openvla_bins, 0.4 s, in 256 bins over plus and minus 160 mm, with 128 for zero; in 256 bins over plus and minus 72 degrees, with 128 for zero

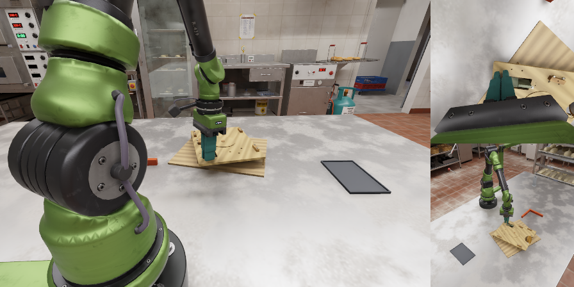R -19 31 554, -3 91 41, -50 -37 78, 6. Camera 314, -1 -90 -43

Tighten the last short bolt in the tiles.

127 127 129 128 149 138 16
